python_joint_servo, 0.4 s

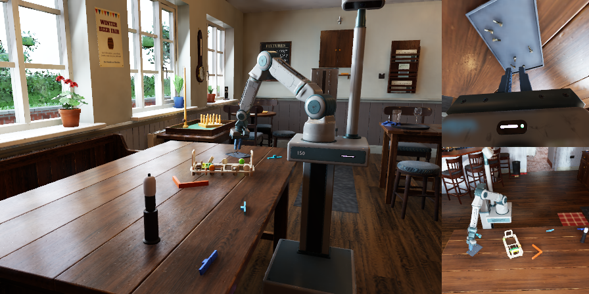R joints 116 49 -4 104 -28 9 48, -240 -494 44, -26 -22 -94, 66 -75 0, 14. Torso joints 539. Base. Camera 1695 92 444, -92 -33 -19, -34 94 0
arm.servo_j([2.024, 0.859, -0.063, 1.812, -0.494, 0.162, 0.845])
arm.gripper.move(0.014)
torso.move(0.539)
base.move(0.000, 0.000, 0.000)

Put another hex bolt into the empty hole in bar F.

arm.servo_j([1.746, 0.903, -0.370, 1.922, -0.430, -0.108, 0.965])
